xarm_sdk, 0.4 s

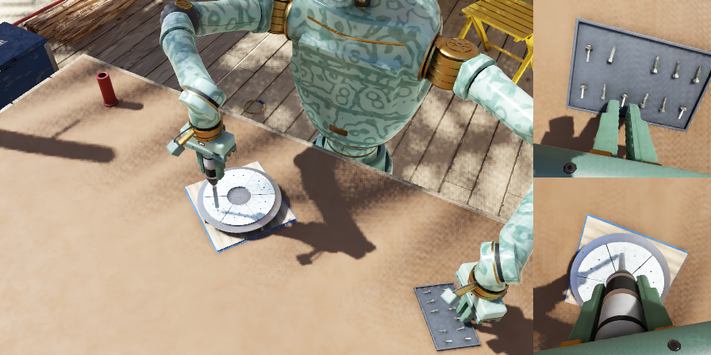R 598 -134 189, 0 0 -100, 1 -100 0, 33. L 553 478 30, 0 0 -100, -79 -62 0, 9. Base. Camera 1157 340 976, -57 -34 -75, -51 86 0
right.set_servo_cartesian([598.1, -134.3, 188.8, -179.8, 0.0, 0.4])
right.set_gripper_position(252)
left.set_servo_cartesian([553.3, 478.1, 29.9, 179.8, -0.2, -52.0])
left.set_gripper_position(70)
base.move(0.0, 0.0, 0.0)

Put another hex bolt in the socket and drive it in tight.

right.set_servo_cartesian([597.4, -133.9, 189.8, -179.7, 0.0, 0.4])
right.set_gripper_position(175)
left.set_servo_cartesian([552.4, 477.7, 15.6, 180.1, 0.1, -51.7])
left.set_gripper_position(74)
